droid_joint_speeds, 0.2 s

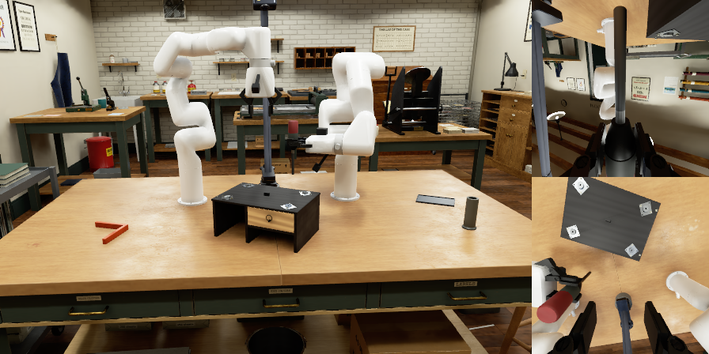R joints 37 -23 15 109 5 93 62, 260 -36 408, 2 0 -100, -20 -98 0, 60. L joints 5 -16 -6 157 72 102 38, 261 88 289, -36 -93 -1, 93 -36 0, 35. Camera 1756 -84 585, -96 4 -27, 5 100 -1

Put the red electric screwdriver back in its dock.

[-0.01, -0.02, -0.02, 0.02, 0.00, 0.00, -0.02, 0.33, 0.00, 0.00, 0.00, 0.00, 0.00, 0.00, 0.00, 1.00]
